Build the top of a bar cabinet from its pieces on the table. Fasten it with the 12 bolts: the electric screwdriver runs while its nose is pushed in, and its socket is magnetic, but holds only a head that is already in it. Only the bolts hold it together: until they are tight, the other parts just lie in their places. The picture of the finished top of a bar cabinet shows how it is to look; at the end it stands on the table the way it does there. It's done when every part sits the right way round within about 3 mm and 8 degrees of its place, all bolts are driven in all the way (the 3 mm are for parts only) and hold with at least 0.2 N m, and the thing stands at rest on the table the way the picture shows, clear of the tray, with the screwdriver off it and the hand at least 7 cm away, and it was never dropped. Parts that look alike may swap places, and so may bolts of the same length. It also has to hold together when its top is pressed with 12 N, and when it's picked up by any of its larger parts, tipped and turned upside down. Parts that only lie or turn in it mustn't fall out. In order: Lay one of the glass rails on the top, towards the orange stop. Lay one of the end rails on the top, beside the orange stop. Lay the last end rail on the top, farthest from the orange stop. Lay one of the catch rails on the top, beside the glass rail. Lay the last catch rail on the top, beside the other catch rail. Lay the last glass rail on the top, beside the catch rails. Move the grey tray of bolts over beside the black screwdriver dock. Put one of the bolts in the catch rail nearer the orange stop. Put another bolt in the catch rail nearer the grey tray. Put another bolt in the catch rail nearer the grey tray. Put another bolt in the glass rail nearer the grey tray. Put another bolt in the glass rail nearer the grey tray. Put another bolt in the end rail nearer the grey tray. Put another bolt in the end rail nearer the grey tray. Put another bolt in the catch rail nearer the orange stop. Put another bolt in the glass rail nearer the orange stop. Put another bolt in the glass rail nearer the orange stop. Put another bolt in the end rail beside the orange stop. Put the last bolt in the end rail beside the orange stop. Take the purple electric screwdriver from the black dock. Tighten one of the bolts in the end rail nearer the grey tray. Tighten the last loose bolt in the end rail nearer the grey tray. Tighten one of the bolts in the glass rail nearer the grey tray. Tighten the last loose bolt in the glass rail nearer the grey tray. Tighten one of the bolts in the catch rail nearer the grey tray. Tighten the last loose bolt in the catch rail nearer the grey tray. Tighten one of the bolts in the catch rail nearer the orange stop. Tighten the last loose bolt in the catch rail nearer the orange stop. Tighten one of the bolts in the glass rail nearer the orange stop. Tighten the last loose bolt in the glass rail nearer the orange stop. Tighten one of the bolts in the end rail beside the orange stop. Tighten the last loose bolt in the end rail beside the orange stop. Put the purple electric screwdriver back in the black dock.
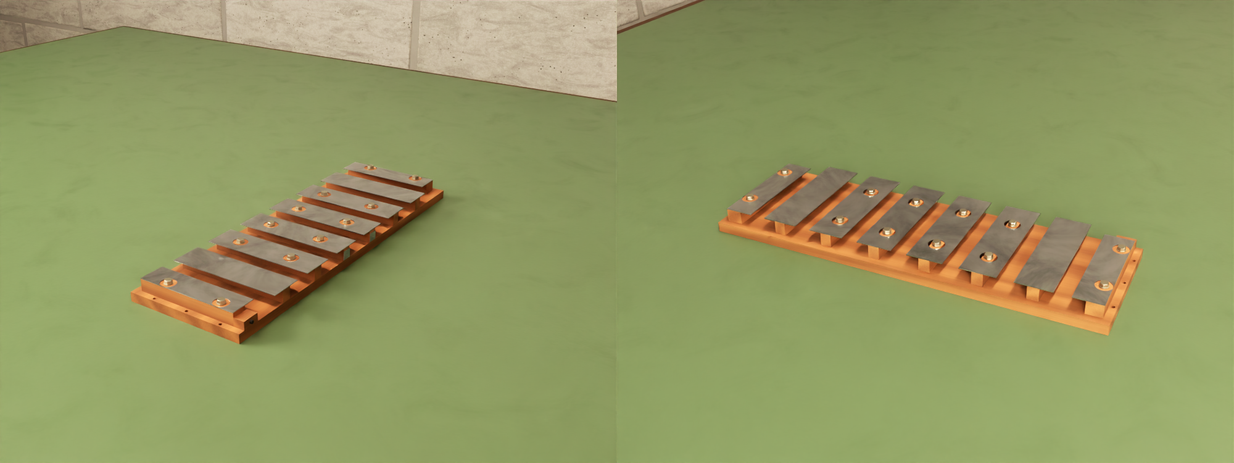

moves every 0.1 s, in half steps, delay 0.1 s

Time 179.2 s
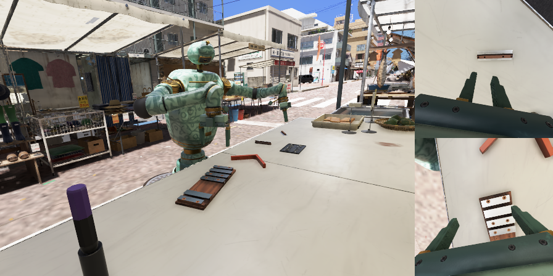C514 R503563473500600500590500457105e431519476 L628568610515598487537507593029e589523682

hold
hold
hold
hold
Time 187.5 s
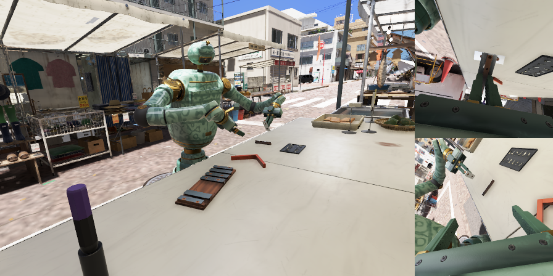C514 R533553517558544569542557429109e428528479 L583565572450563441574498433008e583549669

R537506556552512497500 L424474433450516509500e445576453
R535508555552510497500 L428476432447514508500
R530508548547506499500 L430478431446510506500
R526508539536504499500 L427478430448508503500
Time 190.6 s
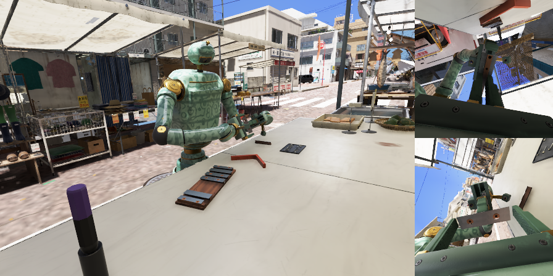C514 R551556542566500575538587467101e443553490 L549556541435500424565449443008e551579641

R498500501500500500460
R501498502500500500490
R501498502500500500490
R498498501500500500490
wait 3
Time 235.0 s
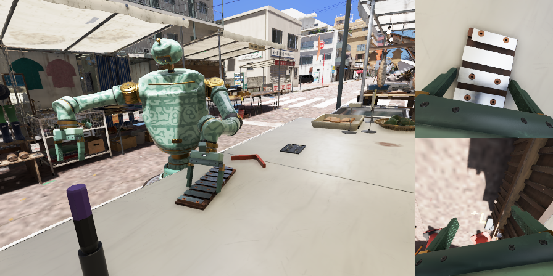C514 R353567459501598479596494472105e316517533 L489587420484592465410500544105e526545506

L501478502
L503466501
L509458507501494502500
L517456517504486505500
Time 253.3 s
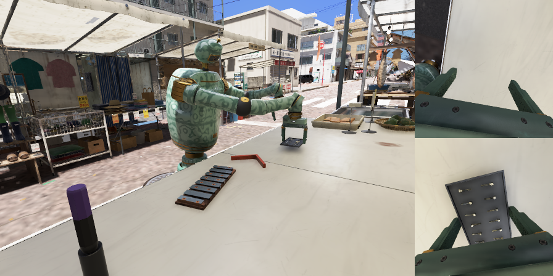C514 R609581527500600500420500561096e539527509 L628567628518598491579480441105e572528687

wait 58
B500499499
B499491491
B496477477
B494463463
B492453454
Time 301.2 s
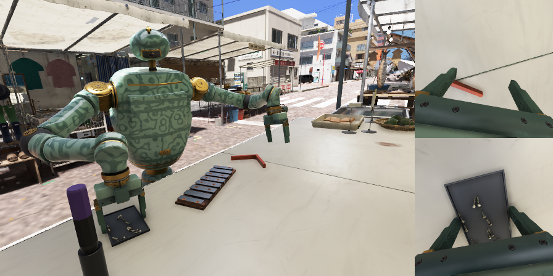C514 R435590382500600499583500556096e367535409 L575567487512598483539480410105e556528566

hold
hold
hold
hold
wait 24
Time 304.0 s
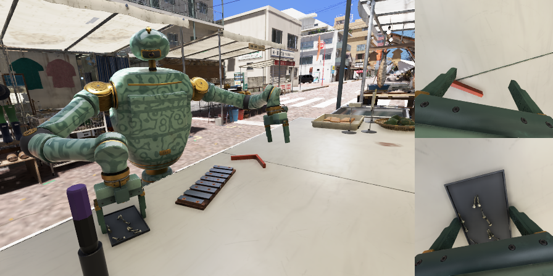C514 R435590382500600499583500556096e367535409 L575567487512598483539480410105e556528566

hold
hold
hold
hold
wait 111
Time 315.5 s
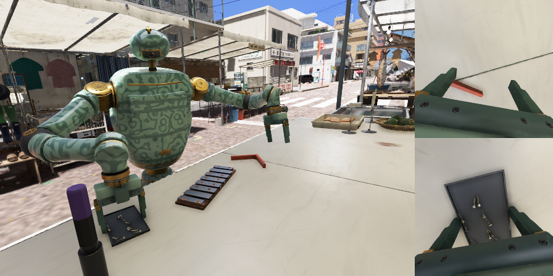C514 R435590382500600499583500556096e367535409 L575567487512598483539480410105e556528566

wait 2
R499496503
R501496502501502502500
hold
R501494502499500503500
hold
R501494502499500503500
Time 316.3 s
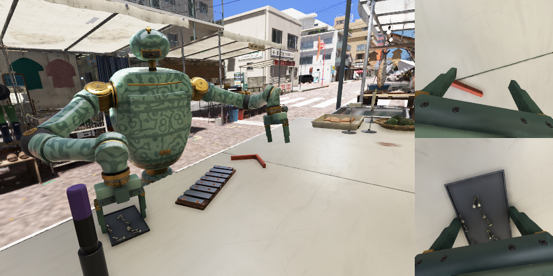C514 R435590382499600499583501556096e367534408 L575567487512598483539480410105e556528566

hold
R501494502499500503500
hold
hold
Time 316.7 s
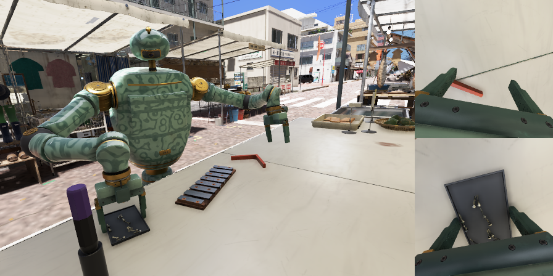C514 R435590382498600499583502555096e368534408 L575567487512598483539480410105e556528566

R501494502499500503500
hold
hold
R501494502498500501500
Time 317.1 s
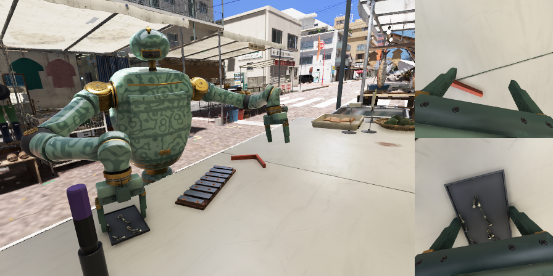C514 R435590382497600498583503555096e368534408 L575567487512598483539480410105e556528566

hold
R502494499499500503500
hold
R501496502
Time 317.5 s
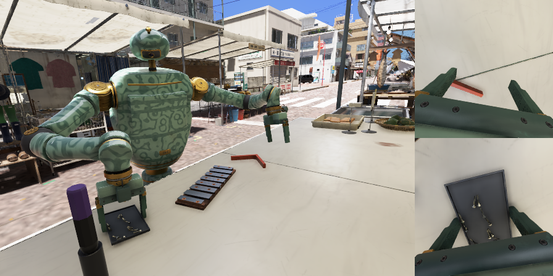C514 R435590382496600498583504555096e369534408 L575567487512598483539480410105e556528566

R501496502498500501500
hold
hold
R501496502499500503500
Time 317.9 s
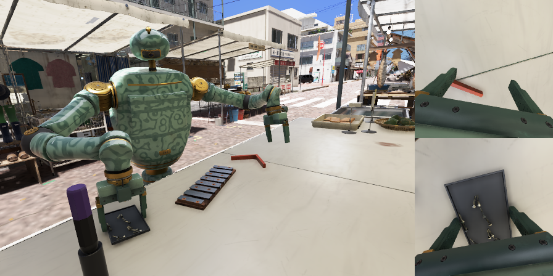C514 R435590382496600497583505555096e369534408 L575567487512598483539480410105e556528566

hold
hold
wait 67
R501496502499500503500
hold
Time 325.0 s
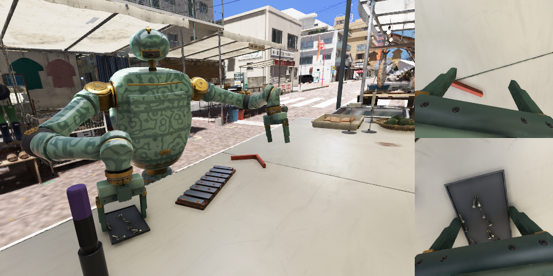C514 R435589382495600497583506555096e369534408 L575567487512598483539480410105e556528566

R500496500497500503500
hold
R498496501497500503500
R498496501497500503500
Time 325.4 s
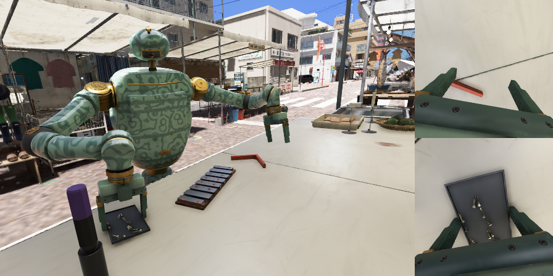C514 R435589382494600496583507556096e370534408 L575567487512598483539480410105e556528566

R499494503497500503500
R501494502498500505500
hold
R501496502497500503500
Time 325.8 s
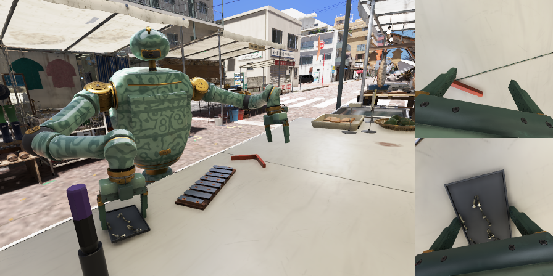C514 R435589382492600495583510555096e370533407 L575567487512598483539480410105e556528566

hold
hold
R501496502499500503500
R501496502497500503500
hold
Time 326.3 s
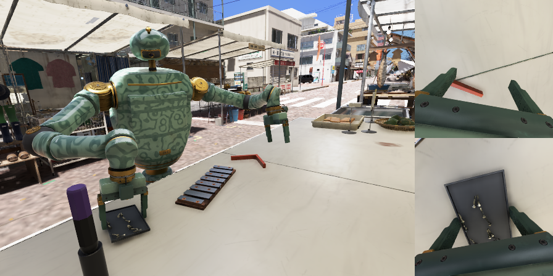C514 R435589382491599494583511555096e371533407 L575567487512598483539480410105e556528566

R501496502499500503500
hold
R501496502497500503500
hold
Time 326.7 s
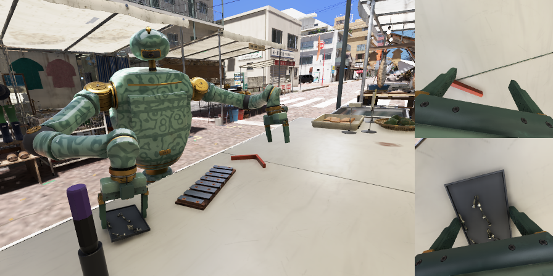C514 R435589382490599493583512555096e371533407 L575567487512598483539480410105e556528566

hold
R501498502499500503500
hold
hold
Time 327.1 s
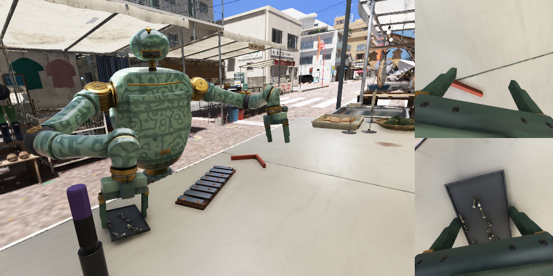C514 R435588382489599493583514555096e372533407 L575567487512598483539480410105e556528566

hold
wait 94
R501496502497500503500
hold
R501496502497500503500
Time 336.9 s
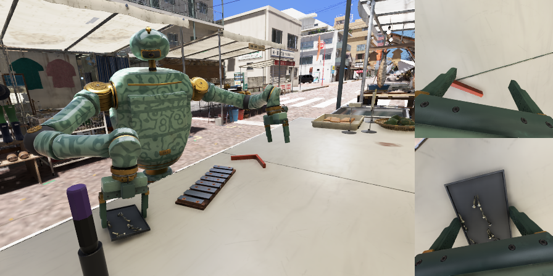C514 R435588382488599492582515555096e372533407 L575567487512598483539480410105e556528566

R501496502497500503500
R503496501498500505500
hold
R501496502497500503500
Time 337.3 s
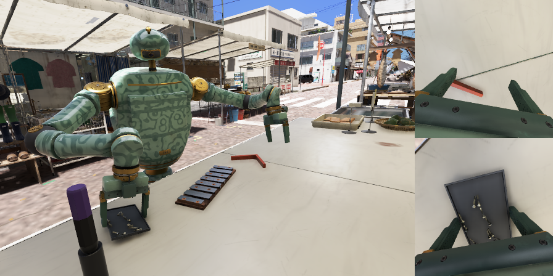C514 R435588382486599491582517555096e373532406 L575567487512598483539480410105e556528566

R501496502497500503500
R501496502497500503500
R501496502497500503500
R501496502497500503500
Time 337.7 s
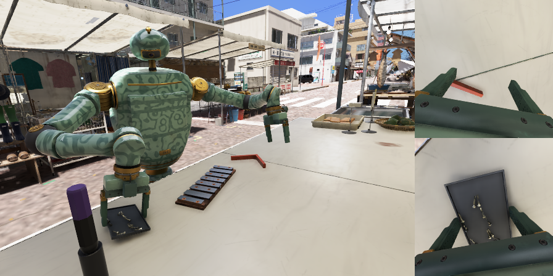C514 R435588382484598489582519554096e373532406 L575567487512598483539480410105e556528566

R501496502497500503500
R501496502497500503500
R501496502497500503500
hold
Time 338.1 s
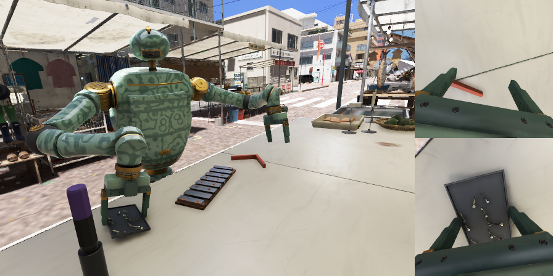C514 R435587383482598488581521554096e374532406 L575567487512598483539480410105e556528566

R501496502499500503500
hold
hold
R501496502499500503500
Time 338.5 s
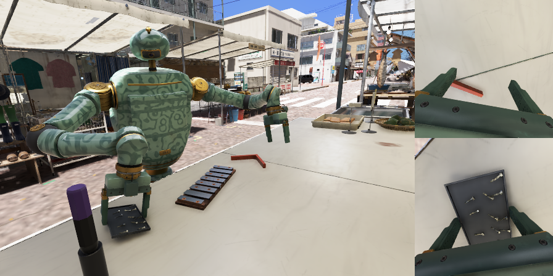C514 R435587383482598488581522554096e375531406 L575567487512598483539480410105e556528566

hold
hold
hold
hold
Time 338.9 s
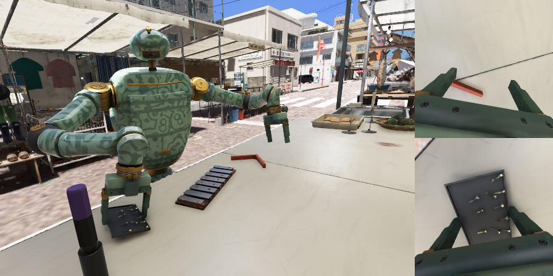C514 R435587383481597488581522554096e375531406 L575567487512598483539480410105e556528566

hold
hold
hold
hold
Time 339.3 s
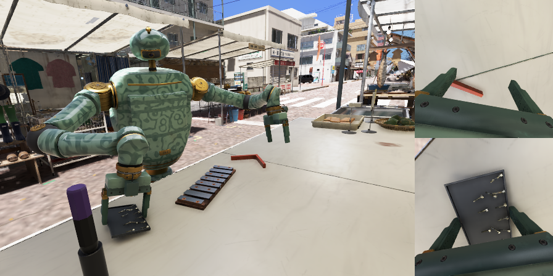C514 R435587383481597488581522554096e375531406 L575567487512598483539480410105e556528566

hold
hold
hold
hold
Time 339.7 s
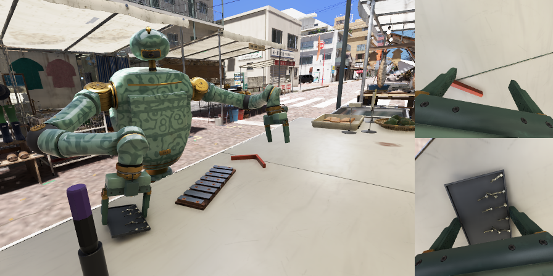C514 R435587383481597488581522554096e375531406 L575567487512598483539480410105e556528566

hold
hold
hold
hold
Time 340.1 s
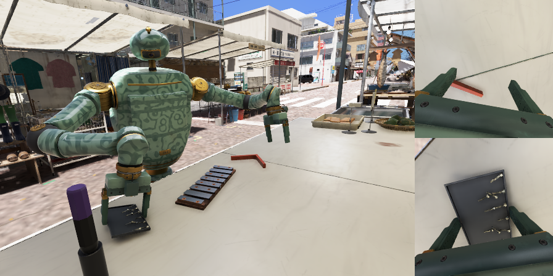C514 R435587383481597488581522554096e375531406 L575567487512598483539480410105e556528566

hold
hold
hold
hold
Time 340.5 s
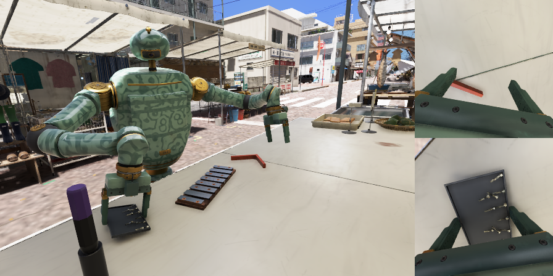C514 R435587383481597488581522554096e375531406 L575567487512598483539480410105e556528566

hold
hold
hold
hold
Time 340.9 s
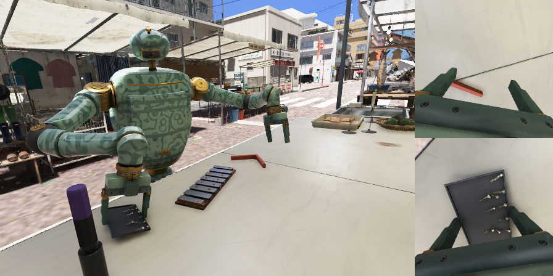C514 R435587383481597488581522554096e375531406 L575567487512598483539480410105e556528566

hold
hold
hold
hold
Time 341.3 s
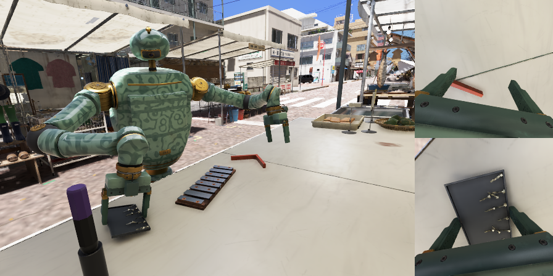C514 R435587383481597488581522554096e375531406 L575567487512598483539480410105e556528566

hold
hold
hold
hold
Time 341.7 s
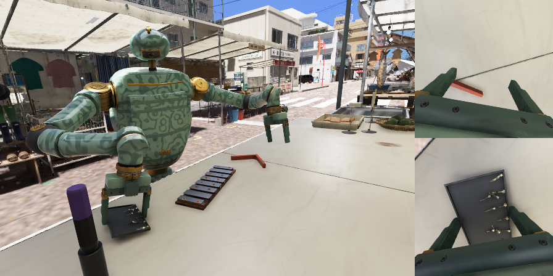C514 R435587383481597488581522554096e375531406 L575567487512598483539480410105e556528566

hold
hold
hold
hold
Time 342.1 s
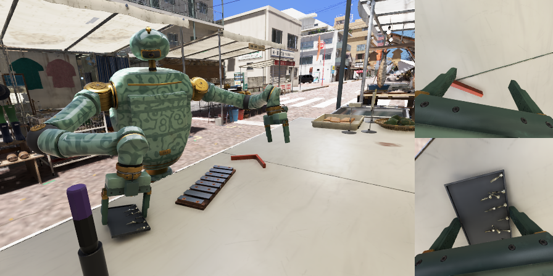C514 R435587383481597488581522554096e375531406 L575567487512598483539480410105e556528566

hold
hold
hold
hold
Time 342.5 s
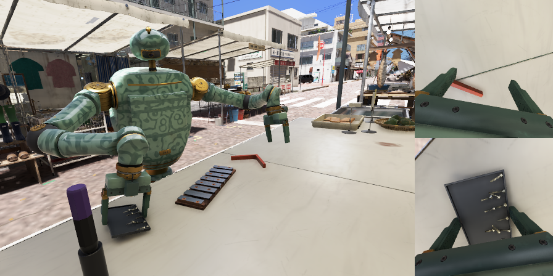C514 R435587383481597488581522554096e375531406 L575567487512598483539480410105e556528566

hold
hold
hold
R501498502500500500500
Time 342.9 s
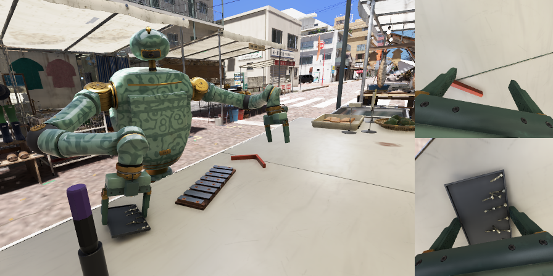C514 R435587383481597488581522554096e375531406 L575567487512598483539480410105e556528566

R500500500501500497500
R500502500502500495500
R500502500503500492500
R500504500505500491500
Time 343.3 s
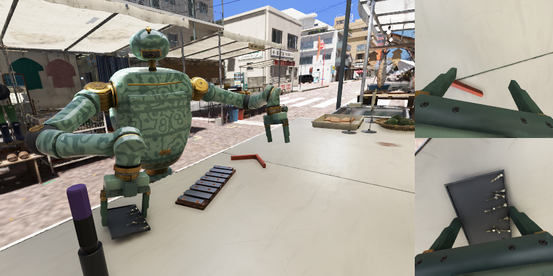C514 R435588382486599491582517555096e373532407 L575567487512598483539480410105e556528566

R500504500505500491500
R499502503504502494500
R499500503503502497500
R501500502503500497500
